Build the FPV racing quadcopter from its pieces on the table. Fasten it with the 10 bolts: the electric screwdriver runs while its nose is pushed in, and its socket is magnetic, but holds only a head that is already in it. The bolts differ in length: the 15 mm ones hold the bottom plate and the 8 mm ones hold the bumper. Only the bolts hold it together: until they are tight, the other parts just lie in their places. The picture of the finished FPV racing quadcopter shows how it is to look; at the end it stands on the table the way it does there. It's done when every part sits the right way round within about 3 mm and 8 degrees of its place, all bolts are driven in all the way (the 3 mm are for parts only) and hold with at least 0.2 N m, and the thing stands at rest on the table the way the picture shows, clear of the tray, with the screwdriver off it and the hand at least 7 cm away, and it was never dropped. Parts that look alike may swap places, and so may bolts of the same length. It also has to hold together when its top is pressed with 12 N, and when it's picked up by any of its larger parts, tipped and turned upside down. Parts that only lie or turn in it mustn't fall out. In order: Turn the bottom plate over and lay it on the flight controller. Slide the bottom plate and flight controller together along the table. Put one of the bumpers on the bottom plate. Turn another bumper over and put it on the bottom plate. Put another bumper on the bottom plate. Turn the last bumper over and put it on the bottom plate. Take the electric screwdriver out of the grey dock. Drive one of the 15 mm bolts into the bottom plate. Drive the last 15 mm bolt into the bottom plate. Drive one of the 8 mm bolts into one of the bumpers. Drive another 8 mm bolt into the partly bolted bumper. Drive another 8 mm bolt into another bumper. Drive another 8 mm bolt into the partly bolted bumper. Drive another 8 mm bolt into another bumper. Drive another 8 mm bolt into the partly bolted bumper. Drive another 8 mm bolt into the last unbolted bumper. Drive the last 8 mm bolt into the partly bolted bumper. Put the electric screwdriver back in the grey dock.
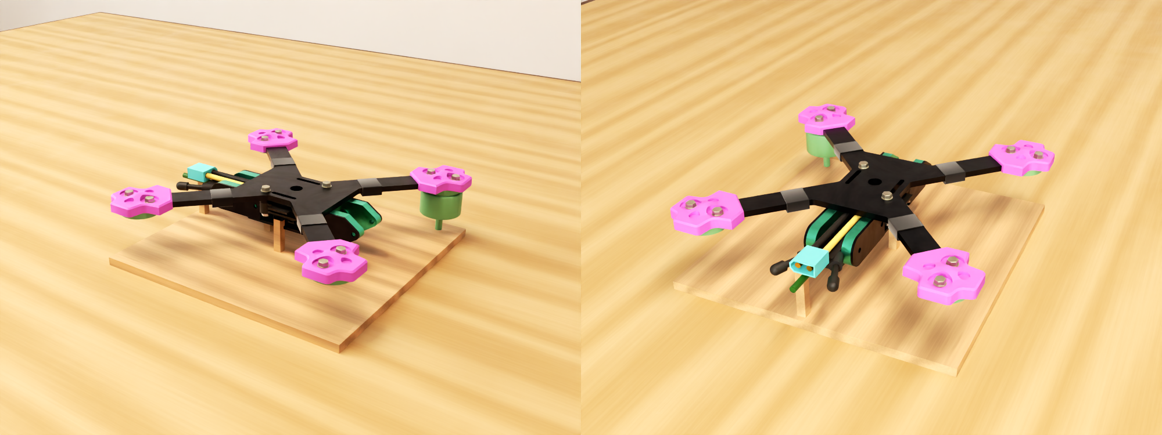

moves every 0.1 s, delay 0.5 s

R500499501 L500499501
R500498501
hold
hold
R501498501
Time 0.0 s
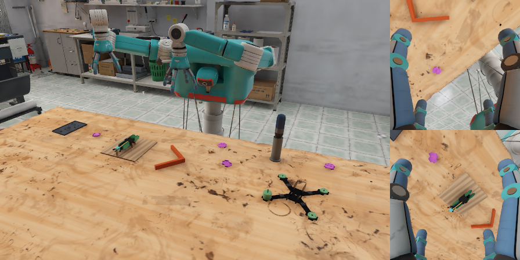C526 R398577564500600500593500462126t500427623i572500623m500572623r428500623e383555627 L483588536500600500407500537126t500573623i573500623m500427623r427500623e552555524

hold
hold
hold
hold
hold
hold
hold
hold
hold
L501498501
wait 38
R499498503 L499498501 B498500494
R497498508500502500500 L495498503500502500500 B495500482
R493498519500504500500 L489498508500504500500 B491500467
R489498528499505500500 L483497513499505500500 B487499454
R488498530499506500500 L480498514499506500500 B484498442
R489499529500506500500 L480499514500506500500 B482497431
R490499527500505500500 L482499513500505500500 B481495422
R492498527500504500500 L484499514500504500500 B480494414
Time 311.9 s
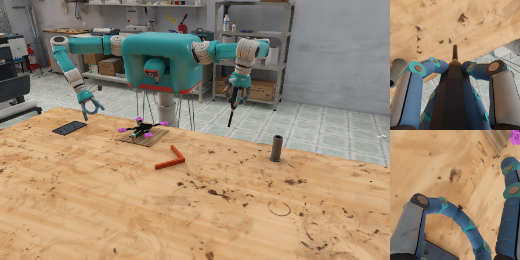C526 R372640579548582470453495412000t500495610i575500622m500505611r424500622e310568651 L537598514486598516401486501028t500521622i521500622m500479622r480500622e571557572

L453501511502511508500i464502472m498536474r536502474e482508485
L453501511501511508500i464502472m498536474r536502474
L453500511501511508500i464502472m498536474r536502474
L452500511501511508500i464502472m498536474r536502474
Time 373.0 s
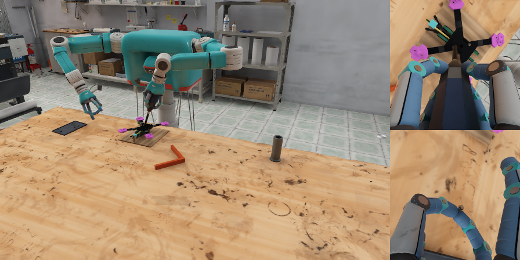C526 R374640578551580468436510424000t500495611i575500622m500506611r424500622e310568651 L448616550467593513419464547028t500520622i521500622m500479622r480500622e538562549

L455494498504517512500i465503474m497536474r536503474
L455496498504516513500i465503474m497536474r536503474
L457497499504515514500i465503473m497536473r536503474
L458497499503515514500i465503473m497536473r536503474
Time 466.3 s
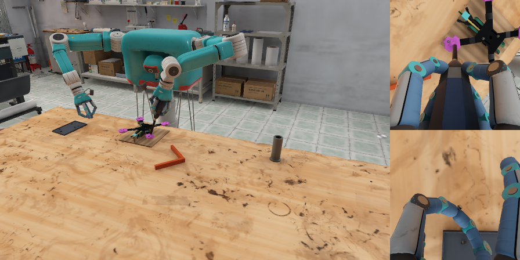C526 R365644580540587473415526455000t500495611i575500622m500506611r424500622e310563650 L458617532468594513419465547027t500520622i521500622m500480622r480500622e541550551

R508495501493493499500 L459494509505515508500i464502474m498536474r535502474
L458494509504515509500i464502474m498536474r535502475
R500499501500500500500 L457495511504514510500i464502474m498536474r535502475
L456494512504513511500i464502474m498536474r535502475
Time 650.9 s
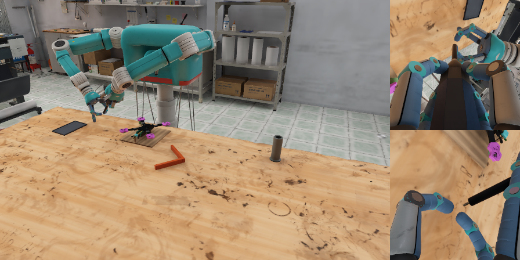C526 R381640577557574465447500415009t500488611i590500614m500511611r404500608e312572651 L399614557451567556414472458027t500520622i520500622m500480622r480500622e489550549

Li465497475m501536474r535497474
Li465497474m501536473r535497474
Li465497474m501536473r535497474
R500499501t500501500i506500495m500499500 Li465497475m501536474r535497474
R496500504501500502500t500503498i505500496m500497498r502500502 L500497497i465497475m501536474r535497474
R490501507503500505500i503500498r504500504 L500495492499500499500i465497475m501536474r535497474
R481499510507500511500t500501500i503500497m500499500r500500499 L501491487497500497500i465497474m501536473r535497474
R474495513511500517500t500499501i503500497m500501501r499500499 L503487485494500495500i465497474m501536473r535497474
R469491515514500522500 L508485489491500492500i465497475m501536474r535497474
R466490515515500525500 L513484494488500489500i465497475m501536474r535497474
R467490514515500525500 L515484497485500488500i465497475m501536474r535497474
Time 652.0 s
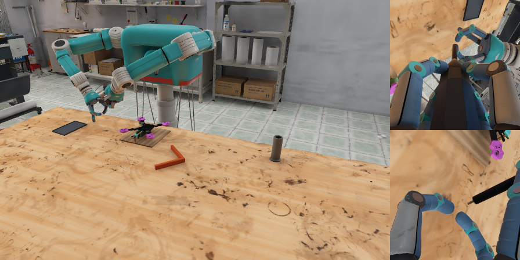C526 R379640579554577466447500415005t500491610i594500611m500509610r405500610e312571651 L399613555451567556414472458027t500520622i520500622m500480622r480500622e488550549

R471491512515500523500 L514485497484500487500i465497474m501536473r535497474
R478493508512500518500 L513486498485500487500i465497474m501536473r535497474
R485495505508500512500 L513488500485500487500i465497475m501536474r535497474
R492497503504500506500 L513492501485501486500i465497475m501536474r535497474
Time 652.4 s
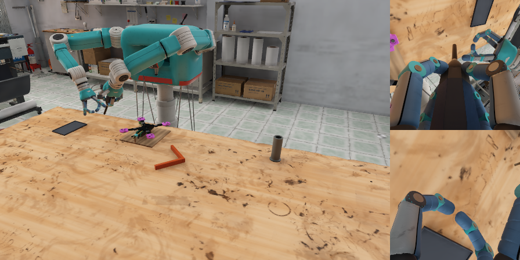C526 R367639584532592480447500415007t500490611i596500609m500510611r404500609e311563650 L402609550458577548411476460027t500520622i520500622m500480622r480500622e487544551

L512496502485501486500i465497475m501536474r535497474
L511504502485500487500i465497474m501536473r535497473e480481522
R501499501e501498499 L510511502487500489500i465497474m501536473r535497473
L508516502490500492500i465497475m501536474r535497474e482497514
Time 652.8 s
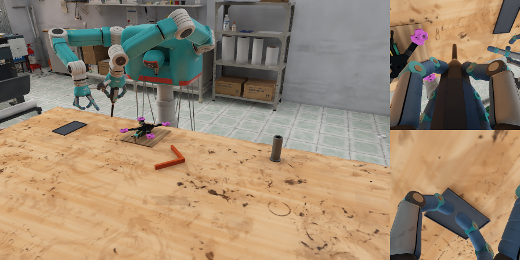C526 R355636588503600498447500415007t500490611i597500608m500510611r404500609e313556644 L408605549474592529408485464027t500520622i520500621m500480622r480500622e485528555

Re500498499 L506517501494500495500i465497475m501536474r535497474
L505514501497500497500i465497475m501536474r535497474
L500502499i465497474m501536473r535497473
Li465497474m501536473r535497473
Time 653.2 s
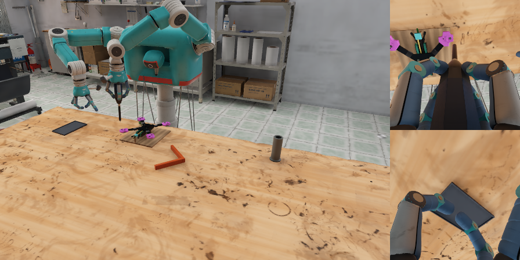C526 R354636589500600501447501415007t500490611i597500608m500510611r404500609e314555643 L413606548493599508406496467027t500520622i520500621m500480622r480500622e478518564

Li465497475m501536474r535497474
Li465497475m501536474r535497474
Li465497475m501536474r535497474
Li465497475m501536474r535497474
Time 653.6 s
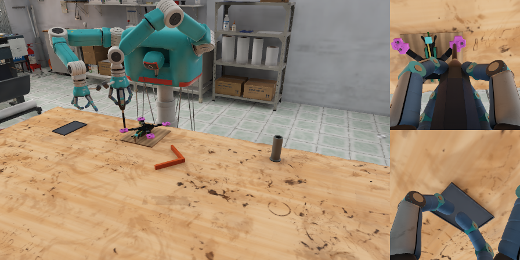C526 R354636589500600501447500415007t500490611i597500608m500510611r404500609e314554642 L415613548500600500406500467027t500520622i520500621m500480622r480500622e472518568

Li465497475m501536474r535497474
Li465497475m501536474r535497474
Li465497475m501536474r535497474
Li465497475m501536474r535497474
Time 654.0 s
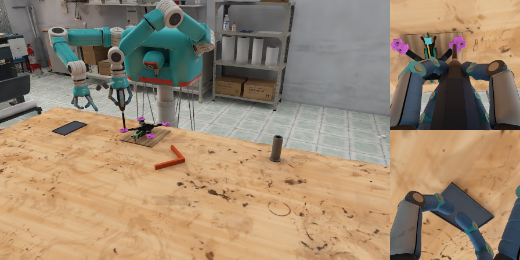C526 R354636589500600500447500415007t500490611i597500608m500510611r404500609e314554642 L415613548500600500406500467027t500520622i520500622m500480622r480500622e472519567

Li465497475m501536474r535497474
Li465497475m501536474r535497474
Li465497475m501536474r535497474
Li465497475m501536474r535497474
Li465497475m501536474r535497474
Li465497475m501536474r535497474
Li465497475m501536474r535497474
Li465497475m501536474r535497474
Li465497475m501536474r535497474
Li465497475m501536474r535497474
L501499502i465497475m501536474r535497474
L501503502i465497475m501536474r535497474
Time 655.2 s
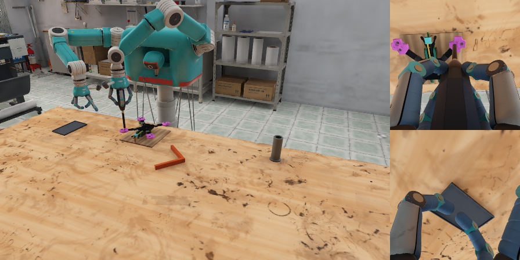C526 R354636589500600500447500415007t500490611i597500608m500510611r404500609e314554642 L415613548500600500406500467027t500520622i520500622m500480622r480500622e472519567

L501504502i465497475m501536474r535497474
Li465497475m501536474r535497474
Li465497475m501536474r535497474
Li465497474m501536474r535497474
Li465497474m501536474r535497474
Li465497475m501536474r535497474
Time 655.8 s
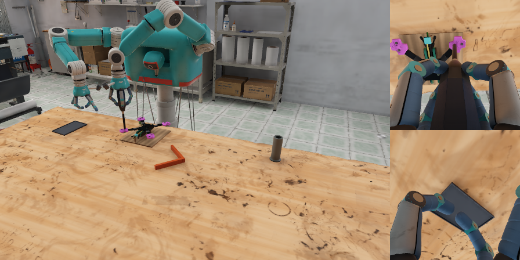C526 R354636589500600500447500415007t500490611i597500608m500510611r404500609e314554642 L415614548499600500406500467027t500520621i520500621m500480622r480500622e472519567

Li465497475m501536474r535497474
Li465497475m501536474r535497474
Li465497474m501536474r535497474
L501498501i465497474m501536474r535497474
L501495500i465497474m501536474r535497474
L501493500501500500500i465497475m501536474r535497474
Li465497475m501536474r535497474
Li465497475m501536474r535497474
Li465497474m501536474r535497474
Li465497474m501536474r535497474
Li465497475m501536474r535497474
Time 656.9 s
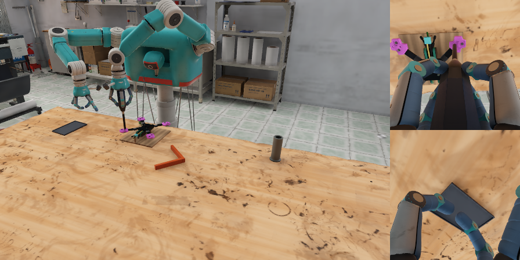C526 R354636589500600500447500415007t500490611i597500608m500510611r404500609e314554642 L415614549500600500406500467027t500520622i520500621m500480622r480500622e472519567

Li465497475m501536474r535497474
Li465497475m501536474r535497474
Li465497474m501536474r535497474
Li465497474m501536474r535497474
Li465497474m501536474r535497474
Li465497475m501536474r535497474
Li465497475m501536474r535497474
Li465497474m501536474r535497474
Li465497474m501536474r535497474
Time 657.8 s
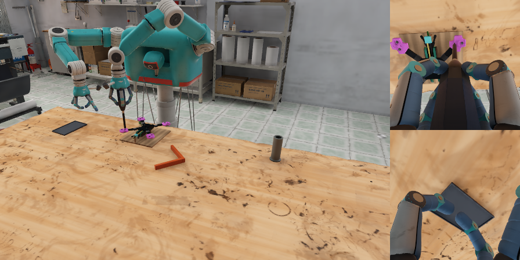C526 R354636589500600500447500415007t500490611i597500608m500510611r404500609e314554642 L415613548500600501406500467027t500520622i520500621m500480622r480500622e473519567

Li465497474m501536474r535497474
Li465497475m501536474r535497474
Li465497475m501536474r535497474
Li465497474m501536474r535497474
Li465497474m501536474r535497474
Li465497474m501536474r535497474
L500498501i465497475m501536474r535497474
L499501499i465497475m501536474r535497474
L499504498i465497474m501536474r535497474
Li465497474m501536474r535497474
L500499501i465497474m501536474r535497474
Li465497475m501536474r535497474
Li465497474m501536474r535497474
Li465497474m501536474r535497474
Li465497474m501536474r535497474
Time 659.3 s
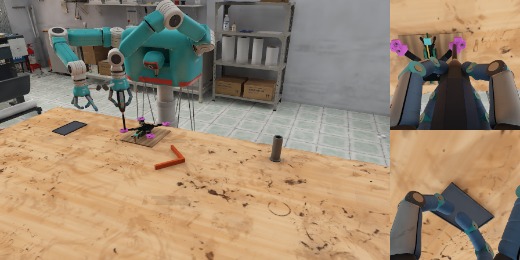C526 R354636589500600500447500415007t500490611i597500608m500510611r404500609e314554642 L415615548500600501406500467027t500520622i520500621m500480622r480500622e472520567

L501498501i465497474m501536474r535497474
L501500502i465497474m501536474r535497474
L501502502i465497474m501536474r535497474
L501502502i465497474m501536474r535497474
L501504501i465497474m501536474r535497474
L501505501i465497474m501536474r535497474
L501505501500500500500i465497474m501536474r535497474
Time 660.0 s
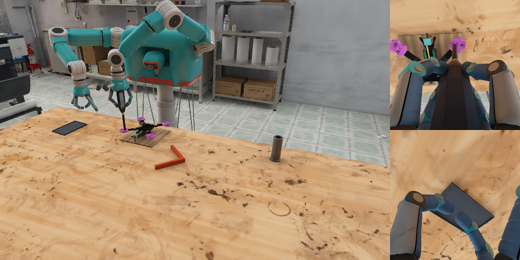C526 R354636589500600500447500415007t500490611i597500608m500510611r404500609e314554642 L415615548500600501406500467027t500520622i520500621m500480622r480500622e472521567

L501505501i465496474m501536474r535497474
L501505501i465496474m501536474r535497474
Li465496475m501536475r535496474
Li465496475m501536474r535496474
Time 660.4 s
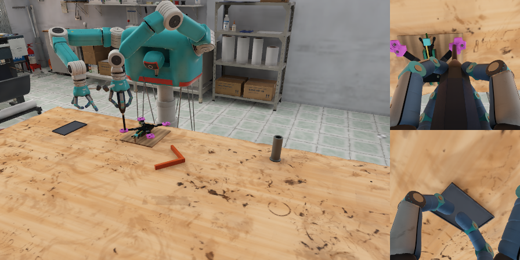C526 R354636589500600500447500415007t500490611i597500608m500510611r404500609e314554642 L415616548499600501406500467027t500520621i520500621m500480622r480500622e472521566

Li465496475m501536474r535496474
Li465496475m501536474r535496474
Li465496475m501536474r535496474
Li465496475m501536474r535496474
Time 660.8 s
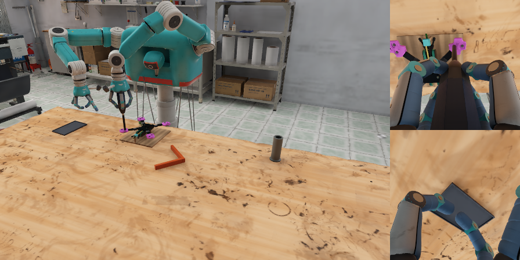C526 R354636589500600500447500415007t500490611i597500608m500510611r404500609e314554642 L415617548499600500406500467027t500520621i520500621m500480622r480500622e471521567

Li465496475m501536474r535496474
Li465496475m501536474r535496474
Li465496475m501536474r535496474
Li465496475m501536474r535496474
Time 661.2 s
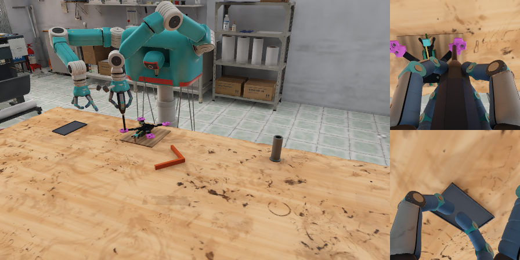C526 R354636589500600500447500415007t500490611i597500608m500510611r404500609e314554642 L415617548499600501406500467027t500520621i520500621m500480622r480500622e471521566

Li465496475m501536474r535496474
Li465496475m501536474r535496474
Li465496475m501536474r535496474
Li465496475m501536474r535496474
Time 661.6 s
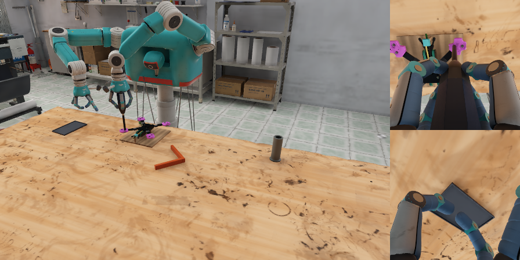C526 R354636589500600500447500415007t500490611i597500608m500510611r404500609e314554642 L415617548499600501406500467027t500520621i520500621m500480622r480500622e471521566

Li465496475m501536474r535496474
Li465496475m501536474r535496474
Li465496475m501536474r535496474
Li465496475m501536474r535496474
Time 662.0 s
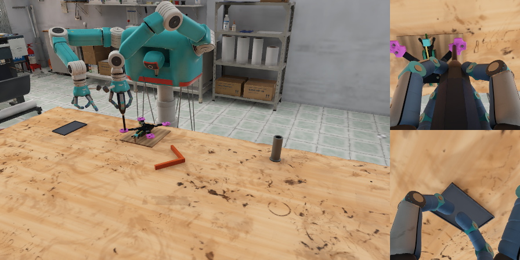C526 R354636589500600500447500415007t500490611i597500608m500510611r404500609e314554642 L415617548499600501406500467027t500520621i520500621m500480622r480500622e471521566

Li465496475m501536474r535496474
Li465496475m501536474r535496474
Li465496475m501536474r535496474
Li465496475m501536474r535496474
